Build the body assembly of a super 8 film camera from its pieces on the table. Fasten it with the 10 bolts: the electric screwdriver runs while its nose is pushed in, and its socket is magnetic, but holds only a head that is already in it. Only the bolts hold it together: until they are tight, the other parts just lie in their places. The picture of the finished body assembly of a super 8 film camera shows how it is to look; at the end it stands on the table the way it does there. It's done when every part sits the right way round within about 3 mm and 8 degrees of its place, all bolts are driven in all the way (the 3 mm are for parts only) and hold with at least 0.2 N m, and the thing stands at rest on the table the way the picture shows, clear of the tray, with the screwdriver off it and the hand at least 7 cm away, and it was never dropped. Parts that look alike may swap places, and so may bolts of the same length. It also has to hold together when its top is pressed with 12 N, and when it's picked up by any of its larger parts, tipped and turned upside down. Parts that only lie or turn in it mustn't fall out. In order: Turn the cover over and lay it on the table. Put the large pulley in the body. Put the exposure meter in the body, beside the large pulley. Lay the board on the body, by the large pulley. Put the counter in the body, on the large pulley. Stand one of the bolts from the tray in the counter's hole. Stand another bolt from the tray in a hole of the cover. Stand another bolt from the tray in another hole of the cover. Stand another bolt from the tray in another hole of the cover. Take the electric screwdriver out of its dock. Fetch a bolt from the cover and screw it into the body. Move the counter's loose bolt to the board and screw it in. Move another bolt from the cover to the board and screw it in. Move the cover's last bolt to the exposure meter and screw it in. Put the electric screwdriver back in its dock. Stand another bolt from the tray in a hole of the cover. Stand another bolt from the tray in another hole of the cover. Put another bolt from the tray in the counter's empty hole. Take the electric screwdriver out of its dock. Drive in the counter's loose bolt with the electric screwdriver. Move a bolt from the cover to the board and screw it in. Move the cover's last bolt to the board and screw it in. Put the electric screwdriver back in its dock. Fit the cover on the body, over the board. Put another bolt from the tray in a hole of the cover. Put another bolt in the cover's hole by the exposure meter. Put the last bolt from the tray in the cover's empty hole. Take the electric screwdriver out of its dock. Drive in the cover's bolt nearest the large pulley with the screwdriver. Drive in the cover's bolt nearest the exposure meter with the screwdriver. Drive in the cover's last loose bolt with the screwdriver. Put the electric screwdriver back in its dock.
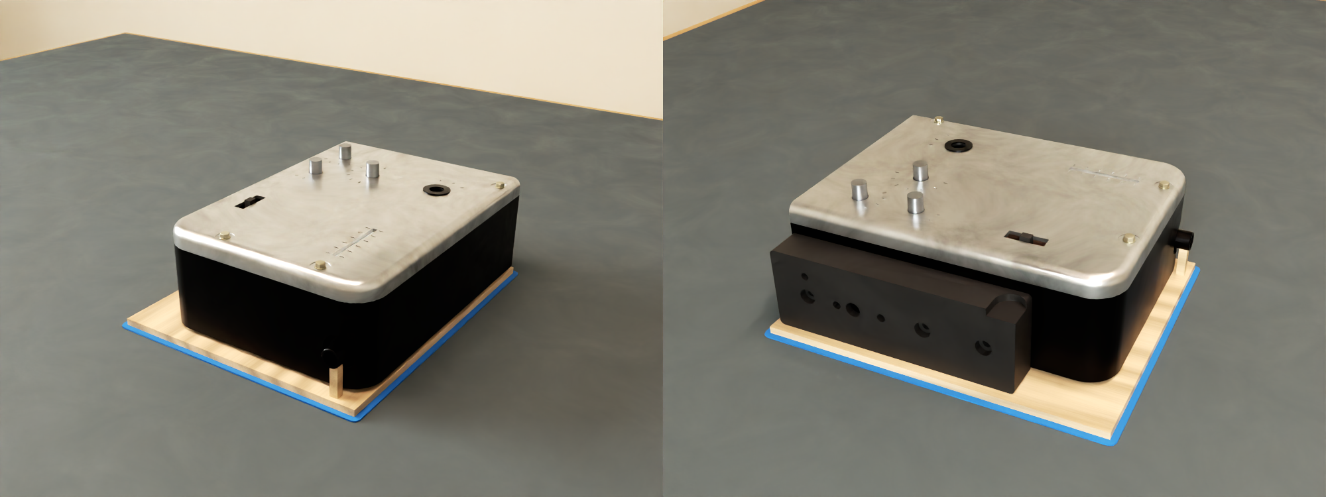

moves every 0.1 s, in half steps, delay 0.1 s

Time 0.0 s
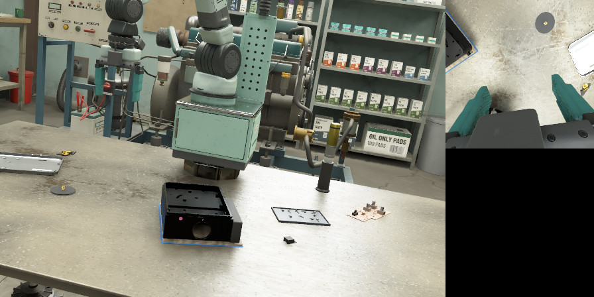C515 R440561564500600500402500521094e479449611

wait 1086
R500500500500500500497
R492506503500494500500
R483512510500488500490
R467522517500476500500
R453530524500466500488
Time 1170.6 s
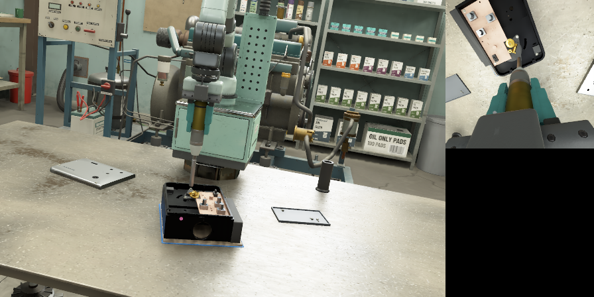C515 R496572541501600501400500509034e499452595

R501504509
R499506508
R500506506
R501504503
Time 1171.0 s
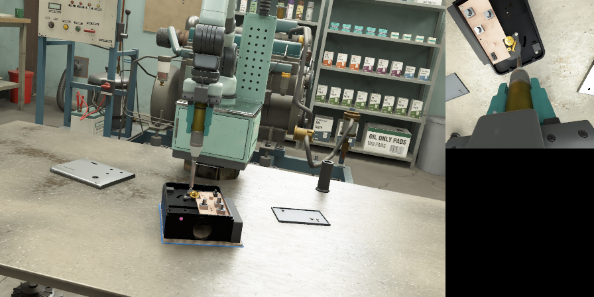C515 R496574543501600500400500509034e499452595

R500504500
R498504499
R498502499
R500502500
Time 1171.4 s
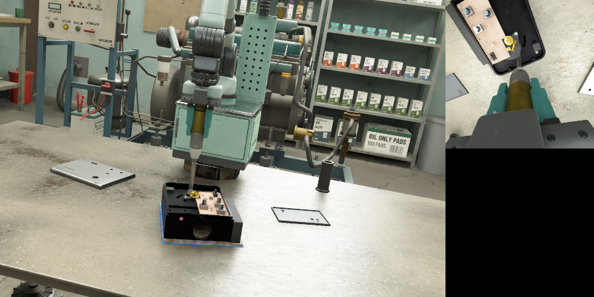C515 R496575543501600500400501509034e499453594

R500502500
R500504500
hold
R499506502
R499508502
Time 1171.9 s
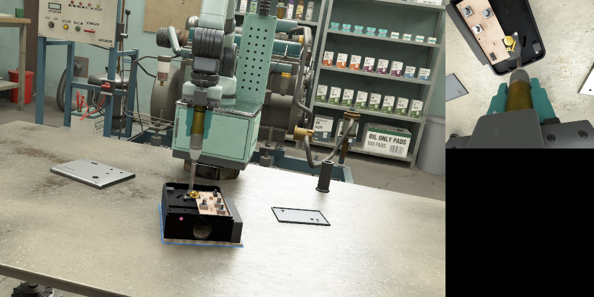C515 R496575543501600501400501509034e499453594

R501508503
hold
R499508502
hold
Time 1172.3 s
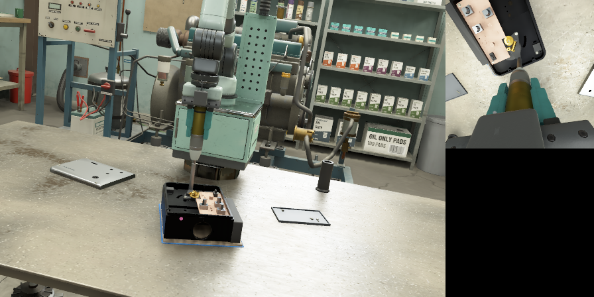C515 R496576543501600500400501509034e499453593

hold
hold
hold
hold
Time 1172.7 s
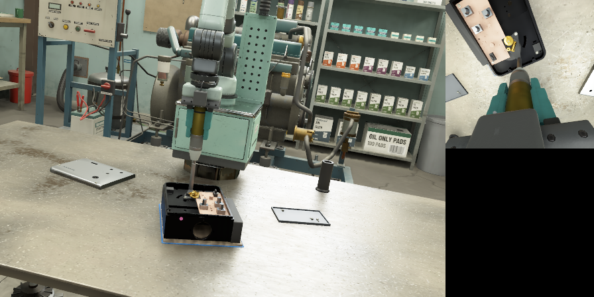C515 R496576543501600500400501509034e499453593

hold
hold
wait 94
R500504500
R500500500
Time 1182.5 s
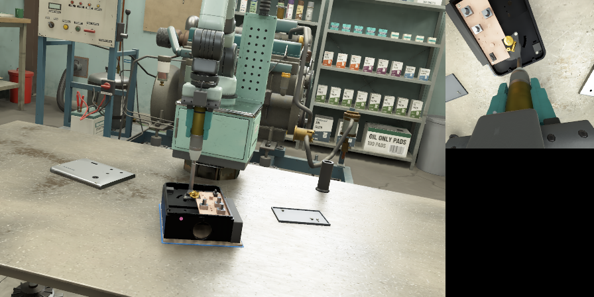C515 R496576543501600500400501509034e499453593

R500496500
R499490502
R493482501499502502500
R481472505500506500500
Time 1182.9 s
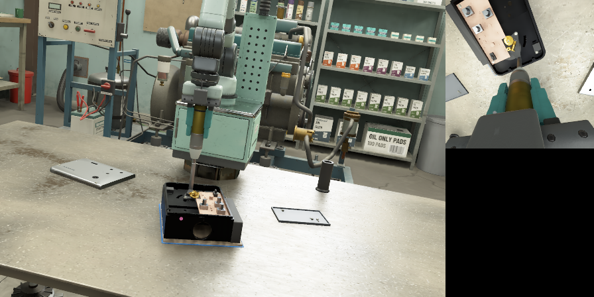C515 R495573543500600500401500510034e499452595

R460472507500510500500
R441478512500516500500
R420486516500524500500
R406494523500528500500
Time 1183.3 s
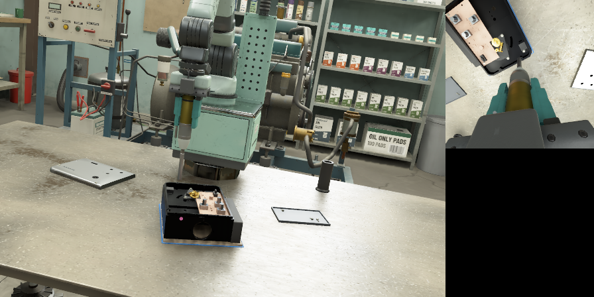C515 R483569546501600500402500522034e495450599

R400500527500530500500
R394500530500530500500
R396500530502530501500
R397498533501530503500
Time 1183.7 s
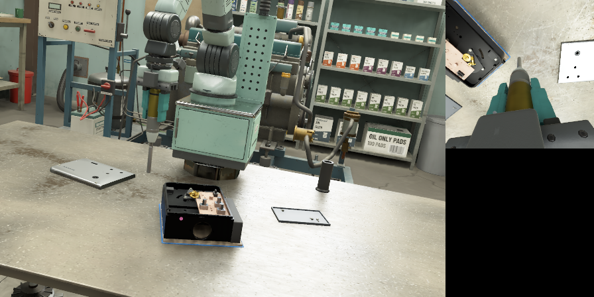C515 R459570553501600501411500546034e487451600

R400498536499530502500
R405496536500530500500
R406498539500530500500
R412502535500528500500
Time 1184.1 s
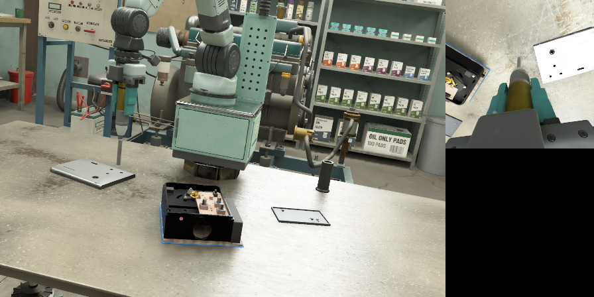C515 R441570559501600500422500562034e479453601

R427514530499522502500
R448524520499516502500
R467536512500510500500
R483544504500504500500
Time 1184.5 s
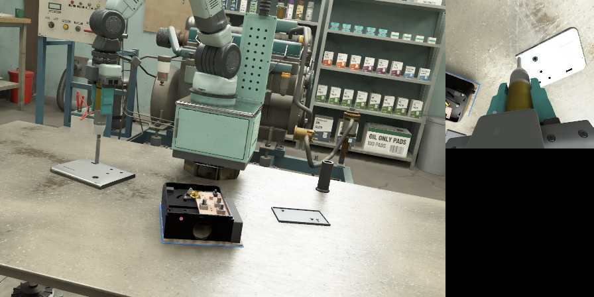C515 R428576564501600500431501572034e472457599

R496544500
R500540500
R500528500
R500516500
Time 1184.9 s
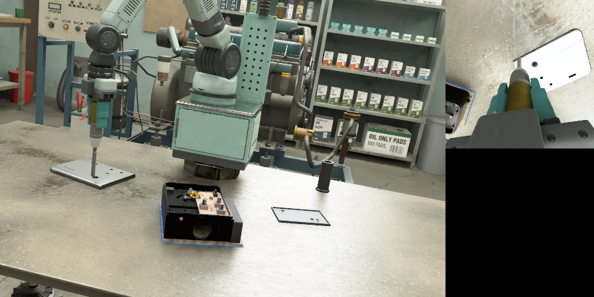C515 R427584564500600500431500572034e467461595

R502506501
hold
R500498500
hold
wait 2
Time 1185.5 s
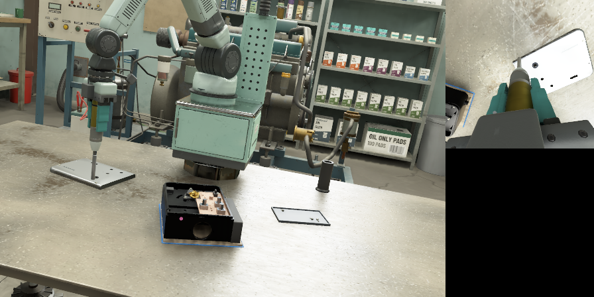C515 R428585564500600500431500572034e467461594

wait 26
R501500503
R504502506
R508506508
R511508509
R508508508
